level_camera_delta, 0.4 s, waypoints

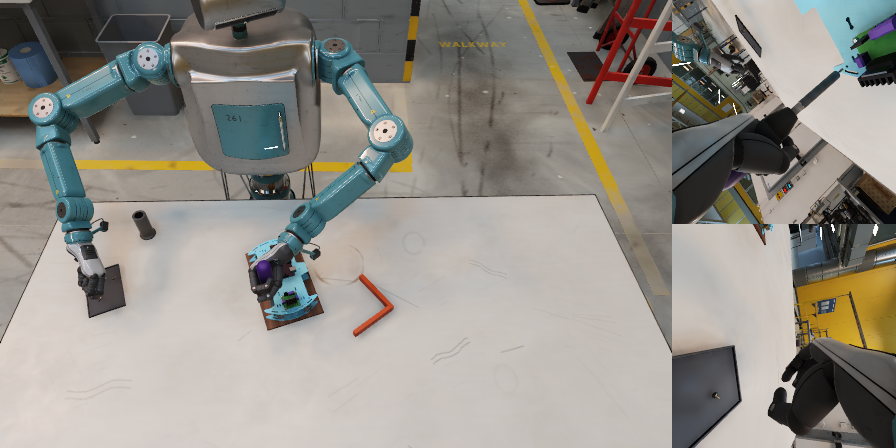R -647 1066 649, -31 80 -51, 73 -14 -67, 4, tips 18 33 107, 18 61 108, 7 44 74. L -171 965 569, 3 16 -99, 99 -16 0, 0, tips 36 -65 102, 20 -35 71, 5 -34 70. Base. Camera 1148, -1 77 64, 100 1 0

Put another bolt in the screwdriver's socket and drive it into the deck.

R493531558530504482499t500500500i500500500m500500499 L500500500501500500500t497493496i503489483m500491485
